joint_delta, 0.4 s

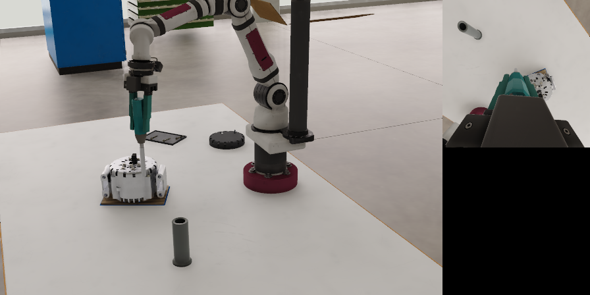R joints -9 18 88 -18 78 -53, 421 87 1036, 12 9 -99, 63 -78 0, 31. Camera 748 1583 1561, -32 -87 -36, -93 36 -2

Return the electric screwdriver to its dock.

R399568396498547415470
